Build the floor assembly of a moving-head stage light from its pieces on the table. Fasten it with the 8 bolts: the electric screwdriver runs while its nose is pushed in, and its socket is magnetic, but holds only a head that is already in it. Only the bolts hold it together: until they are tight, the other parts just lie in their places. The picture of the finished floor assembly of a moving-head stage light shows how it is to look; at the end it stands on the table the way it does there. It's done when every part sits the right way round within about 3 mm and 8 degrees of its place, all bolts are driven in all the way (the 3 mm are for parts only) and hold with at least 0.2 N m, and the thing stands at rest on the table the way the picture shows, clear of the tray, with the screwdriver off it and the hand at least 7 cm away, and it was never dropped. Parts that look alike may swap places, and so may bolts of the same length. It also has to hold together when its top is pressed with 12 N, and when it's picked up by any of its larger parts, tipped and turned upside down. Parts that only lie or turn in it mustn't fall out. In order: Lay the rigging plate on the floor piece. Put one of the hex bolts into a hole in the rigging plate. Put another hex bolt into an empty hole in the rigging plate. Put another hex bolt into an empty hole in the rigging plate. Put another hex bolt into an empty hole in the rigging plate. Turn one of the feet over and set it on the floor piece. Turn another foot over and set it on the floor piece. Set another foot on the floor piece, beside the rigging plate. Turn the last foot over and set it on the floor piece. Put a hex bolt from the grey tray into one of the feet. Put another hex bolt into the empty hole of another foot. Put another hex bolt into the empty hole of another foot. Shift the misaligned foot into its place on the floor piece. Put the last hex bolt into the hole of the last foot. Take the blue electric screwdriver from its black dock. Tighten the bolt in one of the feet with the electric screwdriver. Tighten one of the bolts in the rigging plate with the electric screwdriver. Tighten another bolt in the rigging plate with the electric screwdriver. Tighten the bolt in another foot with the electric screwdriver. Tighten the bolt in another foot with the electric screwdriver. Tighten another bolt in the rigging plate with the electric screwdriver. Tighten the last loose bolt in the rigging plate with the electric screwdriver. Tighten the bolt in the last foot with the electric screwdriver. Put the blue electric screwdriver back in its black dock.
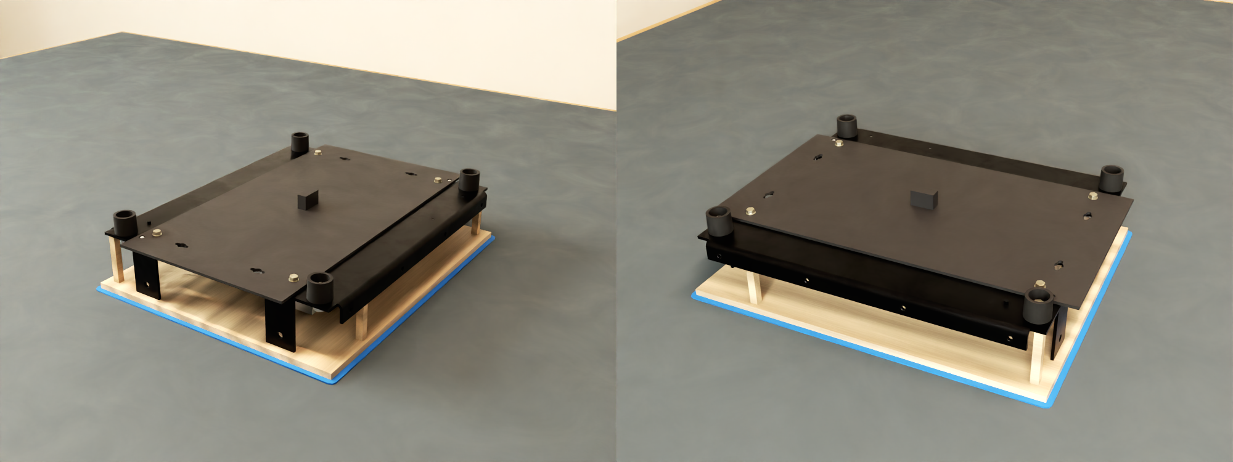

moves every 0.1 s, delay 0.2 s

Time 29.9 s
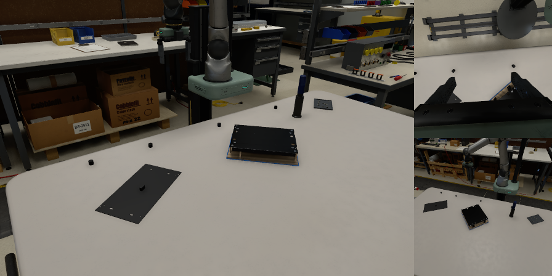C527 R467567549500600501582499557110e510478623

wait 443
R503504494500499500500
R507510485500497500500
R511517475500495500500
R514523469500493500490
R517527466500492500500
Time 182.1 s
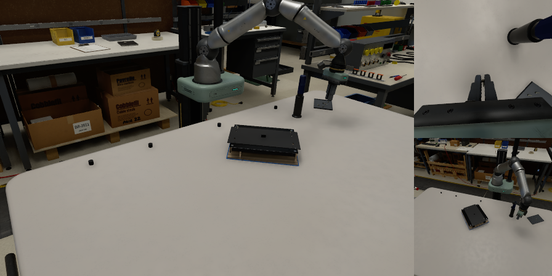C527 R638614564490600499480499598006e573516603

R468497465501536506500
R467497467502537507500
R466497468504537507500
R465498470505536507500e493510478
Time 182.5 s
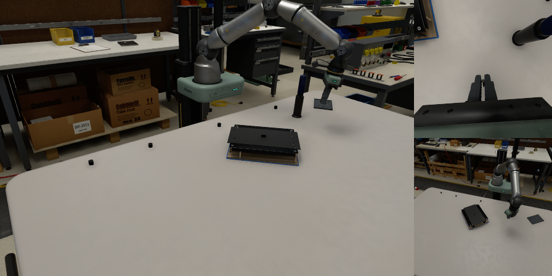C527 R627612550483598506529500596006e571517598

R463499471506536506500
R463498472507536506500
R462498473508536505500
R463499475509535504500
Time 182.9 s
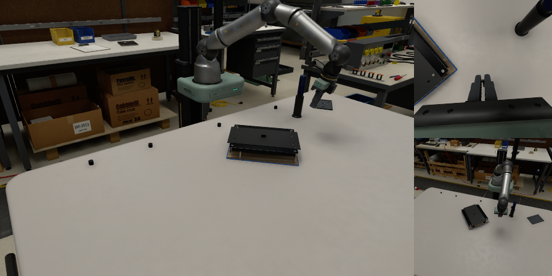C527 R611611536481595523576499565006e568521588

R462499476510535503500
R462500476511535501500
R461500478511536500500
R461499479511535499500
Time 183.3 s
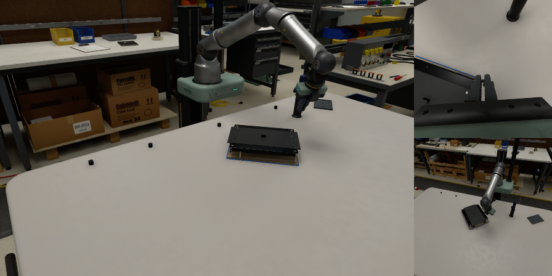C527 R594610525493590543599500515006e559524574

R461498478512535497500e469500478
R460499478512534495500
R459501479511534493500
R459501479510534492500
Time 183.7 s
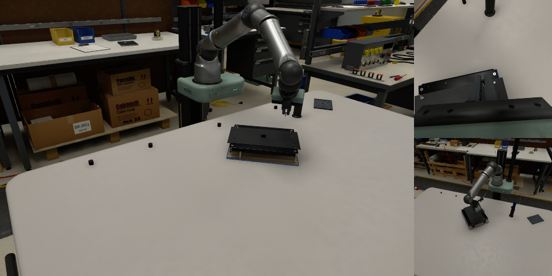C527 R577610515523581554592501461006e546525564

R458501478509533490500
R458502478508532489500
R458503478506532488500
R458505479505531488500e465499492
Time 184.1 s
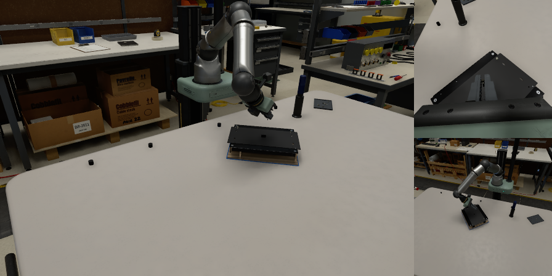C527 R558610505559567545560500420006e528523556

R457507481504531487500
R460514484502528487500
R465523487501523489500
R477527491500516493500
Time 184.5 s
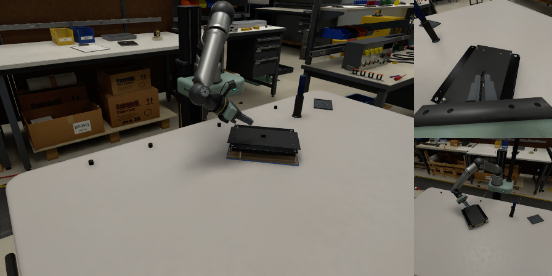C527 R539612496585551514516501401006e512523552

R490525495500508497500
R498517499
R500508500
hold
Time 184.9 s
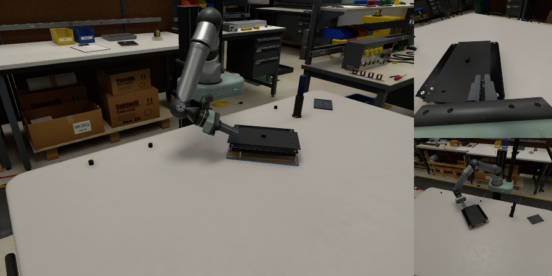C527 R528623492591540492491501400006e501529548

hold
hold
hold
hold
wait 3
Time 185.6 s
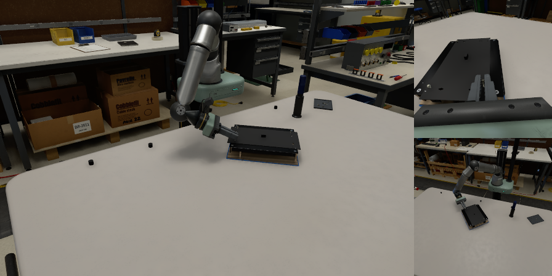C527 R528625492591540492491501400006e501531548

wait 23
R499502500500500499500
R498504499501500499500
R498504499
R499503500
R500502500
R500502499
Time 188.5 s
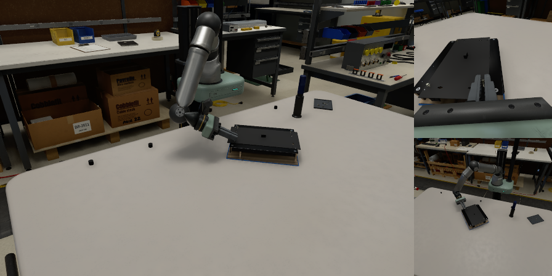C527 R528626492592540493491502400006e501532547

R501501500
Re504502500
R501501500
R501501499500500500500
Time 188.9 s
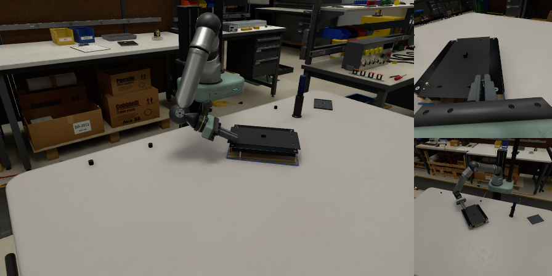C527 R528626492592539492491502400006e500533547

R501501500500500498500
R501501501500500495500
R500501501499500493500
R498500500499500491500
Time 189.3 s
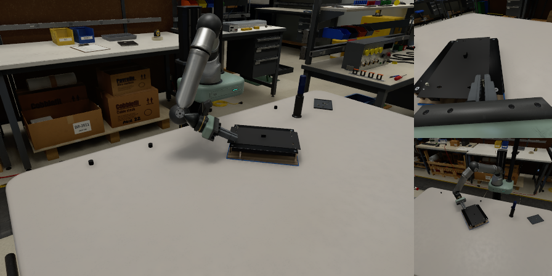C527 R528627492592538493491502400006e501534546

R498500500500500490500
R498500500500501490500
R498500500499501490500
R498500500499500491500
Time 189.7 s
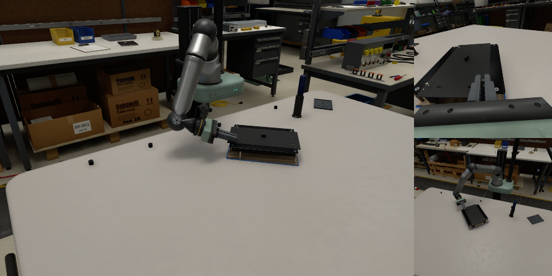C527 R527627492597524492491502400006e495540544

hold
hold
hold
hold
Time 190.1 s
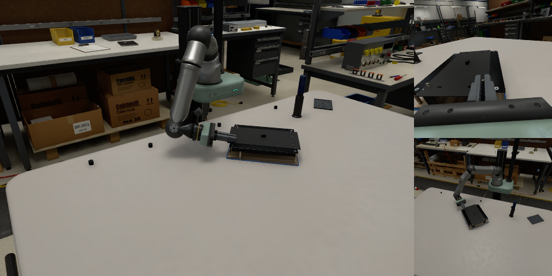C527 R527627492599514491491502400006e492544543

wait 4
R500502500
hold
R500501500500500500514
R500500500500500500507
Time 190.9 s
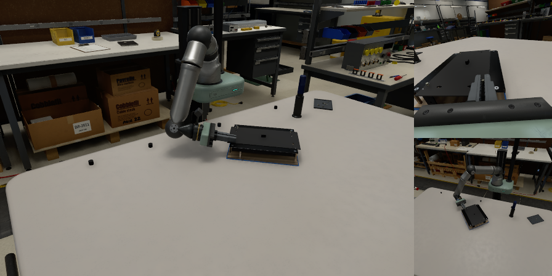C527 R527627492599514491491502400006e492544543

hold
hold
hold
hold
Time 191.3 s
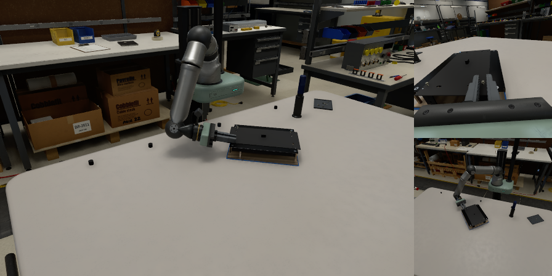C527 R527627492599514491491502400013e492544543

hold
hold
hold
hold
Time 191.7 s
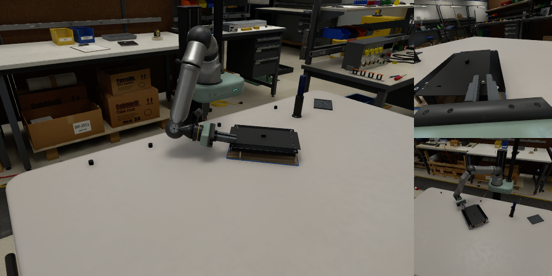C527 R527627492599514491491502400013e492544543

hold
hold
hold
hold
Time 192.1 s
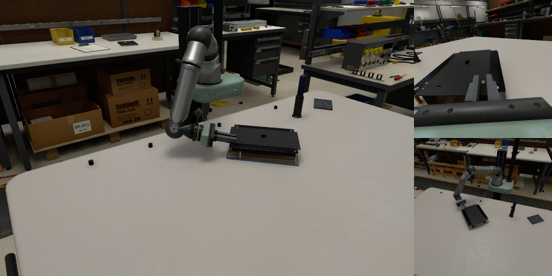C527 R527627492599514491491502400013e492544543

hold
hold
hold
hold
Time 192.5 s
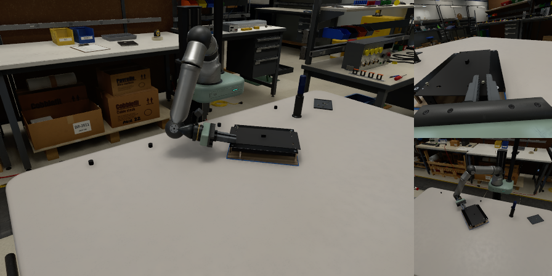C527 R527627492599514491491502400013e492544543

hold
hold
hold
hold
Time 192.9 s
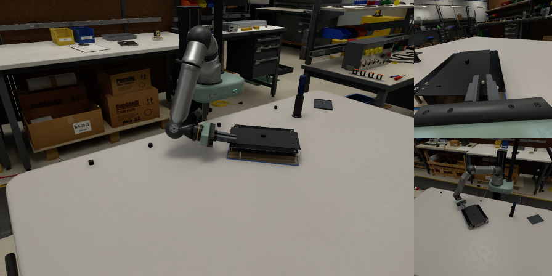C527 R527627492599514491491502400013e492544543

hold
hold
hold
hold
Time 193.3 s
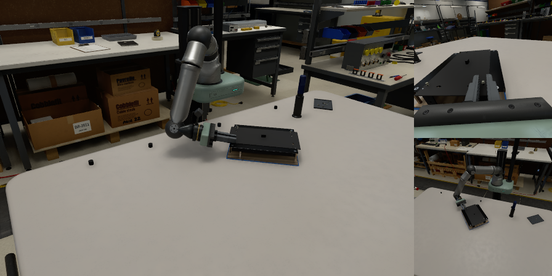C527 R527627492599514491491502400013e492544543

hold
hold
hold
hold
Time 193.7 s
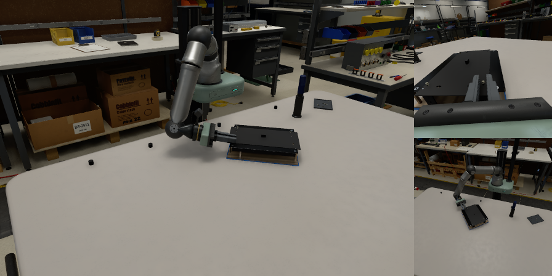C527 R527627492599514491491502400013e492544543

hold
hold
hold
hold
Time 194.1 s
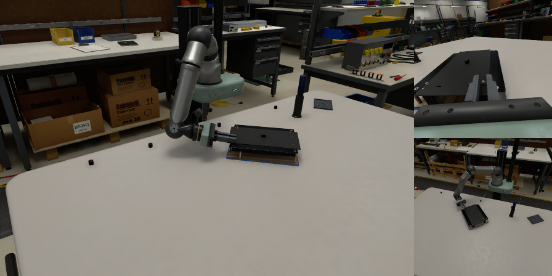C527 R527627492599514491491502400013e492544543

hold
hold
hold
hold
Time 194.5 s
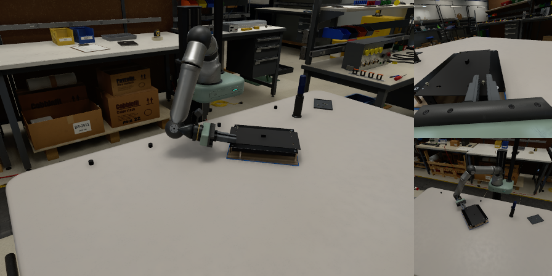C527 R527627492599514491491502400013e492544543

hold
hold
hold
hold
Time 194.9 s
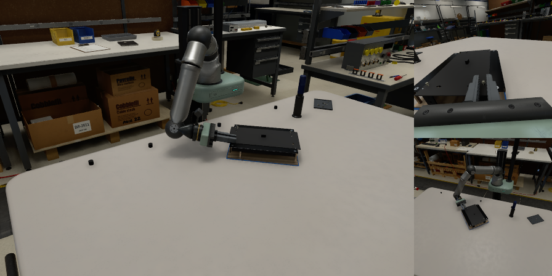C527 R527627492599514491491502400013e492544543

hold
hold
hold
hold
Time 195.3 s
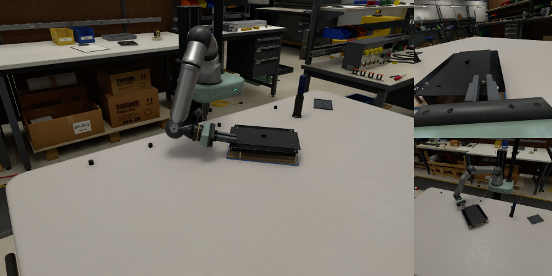C527 R527627492599514491491502400013e492544543

hold
hold
hold
hold
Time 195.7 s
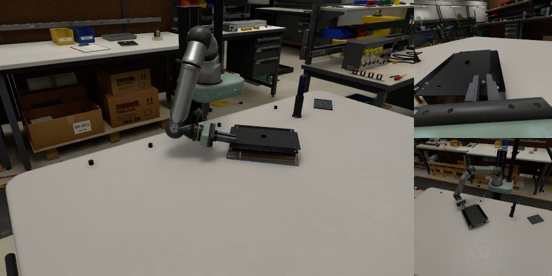C527 R527627492599514491491502400013e492544543

hold
hold
hold
hold
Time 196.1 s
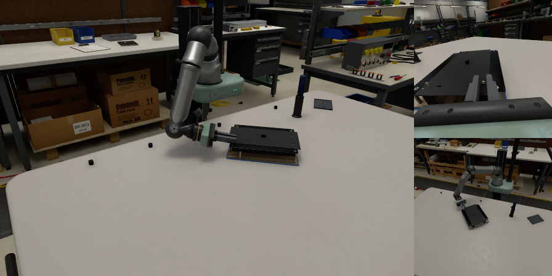C527 R527627492599514491491502400013e492544543

hold
hold
hold
hold
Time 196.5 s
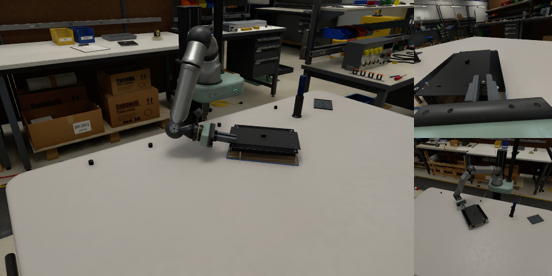C527 R527627492599514491491502400013e492544543

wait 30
R500499500
R500491500
R501481501500499500500
R514478506499491505500
R530480512499481511500
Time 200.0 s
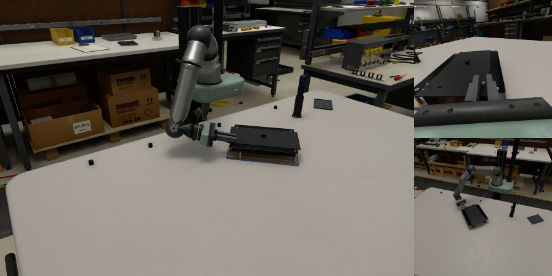C527 R527626492599514491491502400013e492543543

R540486517498473515500e542485506
R542494520496470516500
R543499521494469516500
R542500522492468516500
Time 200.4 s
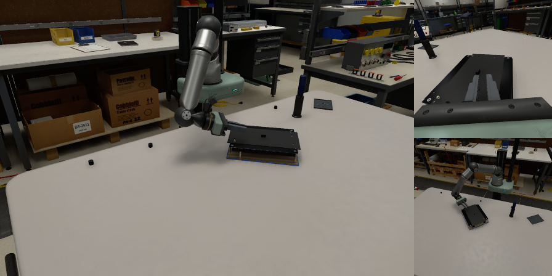C527 R540617498593531521522501402013e508534547

R542500522490467514500
R541501522488467512500
R540502522487467510500
R540501522487467508500e546501519
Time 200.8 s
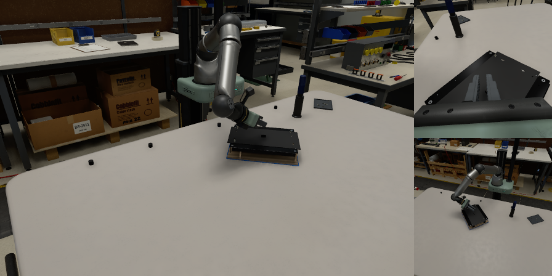C527 R557617506568552552561499421013e523534549

R539502522486467507500
R538502523486467505500
R536502523486467502500
R535503524486466500500
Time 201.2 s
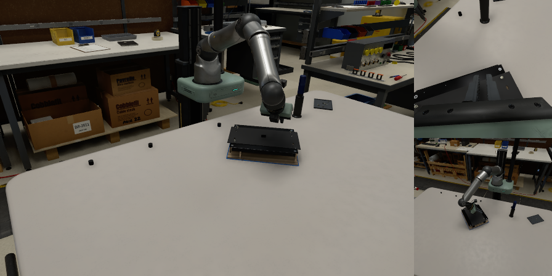C527 R575618516529571564592498461013e543533557

R535502525486466499500
R536502525487466497500
R536502525489466495500
R536502525490466494500
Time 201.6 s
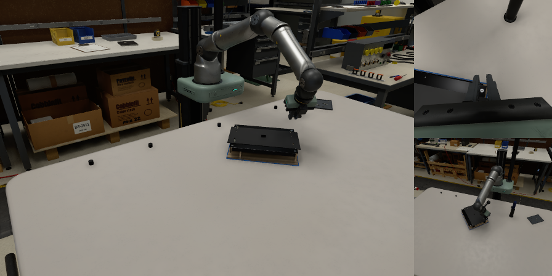C527 R591619527496585553599496514013e558530570

R535501526491466493500
R535502529492465493500e517489533
R535504530494465492500
R535504531495465491503
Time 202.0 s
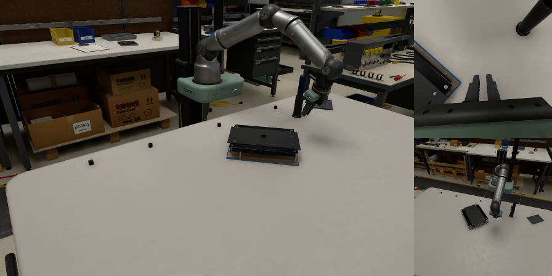C527 R607620538481593533578494562013e568526583

R533502532497465491500
R532501535498465492496
R530502537500465492500
R529502538501465493500
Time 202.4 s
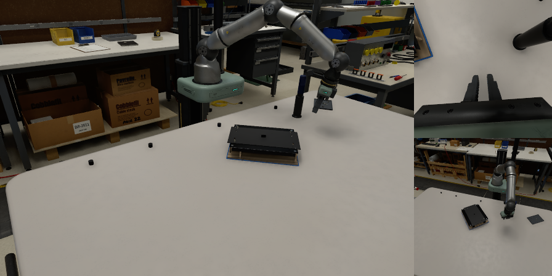C527 R623621552481597515533492594016e573521595

R529502540502465493500
R528503543502464494500
R526502543503464495500e507501516
R525502543503465497500
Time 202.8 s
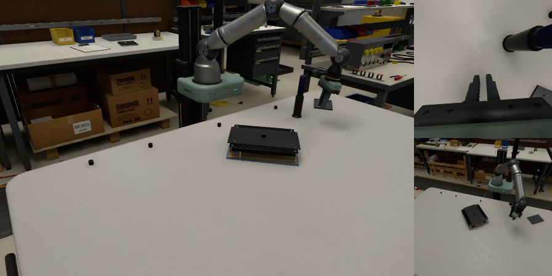C527 R636622569487599507478490597012e574519602

R522502543503465498500
R519503545503465498500
R518503546503466499500
R518504546503466500500
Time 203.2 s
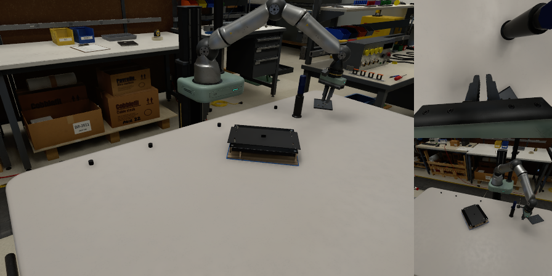C527 R648623590489599504425489565012e578521610

R517506545502467500500
R515508543501470500500
R510512532501478500500
R506515517500488500500
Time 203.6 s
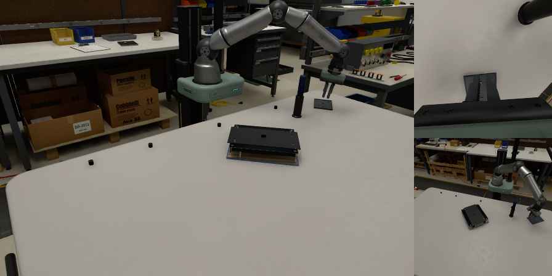C527 R655625608488599502404487525012e582525615

R502511505500495500500
hold
hold
hold
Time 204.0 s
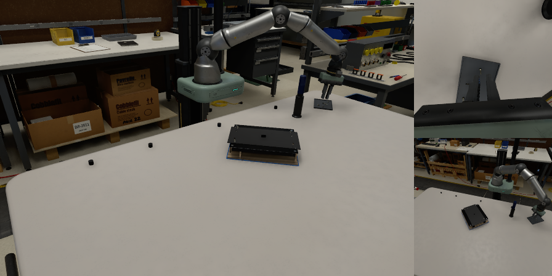C527 R658630617487599500401487502012e585530618

hold
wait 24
R500501500
R500506499
R500512496
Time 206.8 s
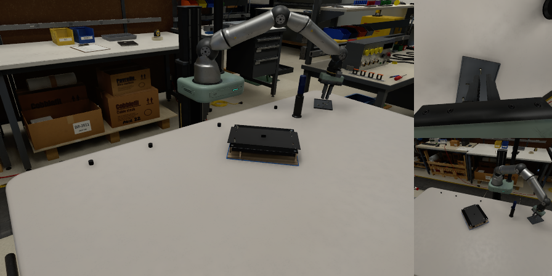C527 R658630617487599500401487503012e585529618

R500516495
R501518495500499500500
R501517496
R500514498
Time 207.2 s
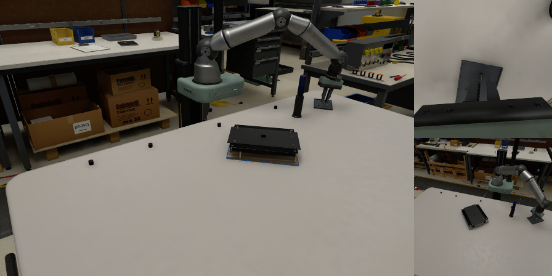C527 R658636615487599500401487502012e586532617

R499510500
R499507500
R500504500
hold
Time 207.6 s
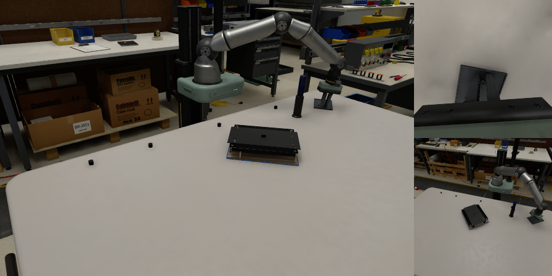C527 R657642615487599500401487502012e588536617

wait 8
R500501499500500500488
hold
R499502500
hold
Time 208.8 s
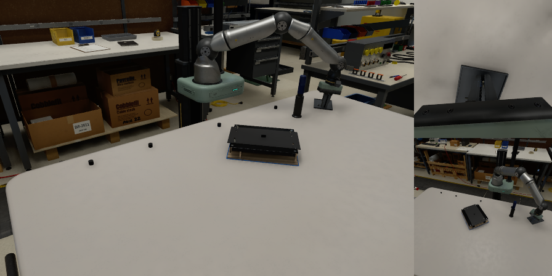C527 R658642614487599500401487502006e588536617

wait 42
R500500500
R499492500
R499480499
R500471487498502500500
R502469473495503500500
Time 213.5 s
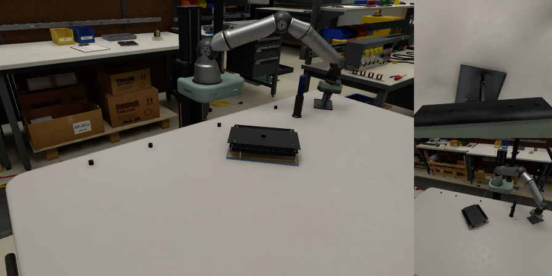C527 R657638614487599500401487502006e587533617

R502476461493505500500
R501484453492506500500
R500490449491506500500
R499492448491506500500
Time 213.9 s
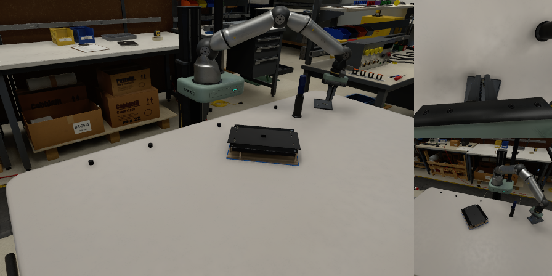C527 R658628601487599493401488508006e585530615

R497493449490507500500
R495494448490507501500
R493495448490507501500
R491496448490507501500
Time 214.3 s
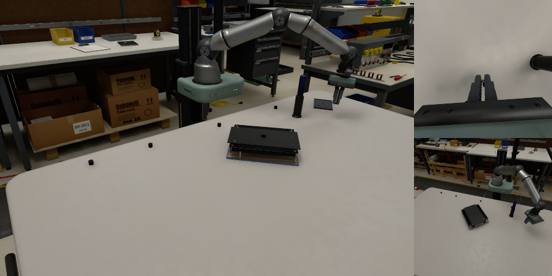C527 R657624578485597481403489520006e584531610

R488496449489507502500
R486496450489508502500
R484496451489508502500
R481496452489508503500
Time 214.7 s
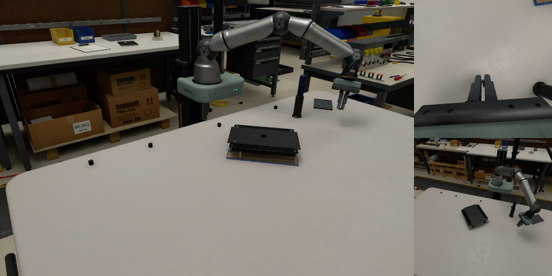C527 R652622555480592468406491532006e585535605

R479496453489508503500e501509493
R476497455490508504500
R474497457490508504500
R471498458489508504500
